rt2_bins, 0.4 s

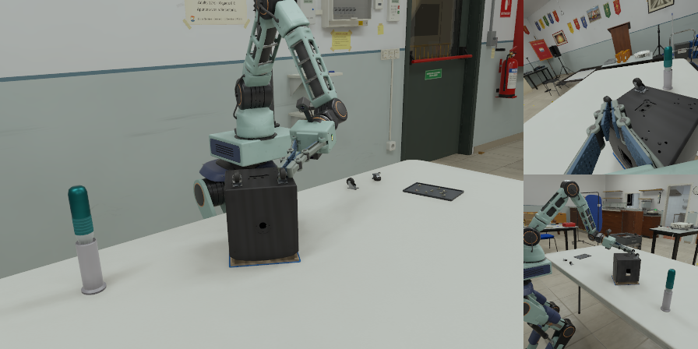R 567 -286 955, 43 -86 -26, -90 -44 0, 6. Base. Camera 1296 -863 1216, -79 55 -28, 58 81 -5

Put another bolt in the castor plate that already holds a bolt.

0 127 126 128 128 128 128 255 128 128 128
